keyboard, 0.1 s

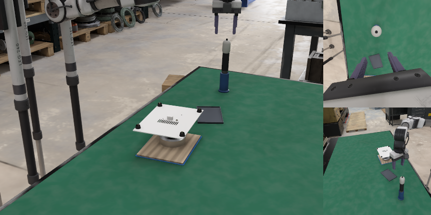R 253 386 1642, -1 100 -4, 100 1 -10, 59. Base. Camera 670, 0 40 92, 100 1 0

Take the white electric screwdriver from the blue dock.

> d4 f3 w15 q2 z3
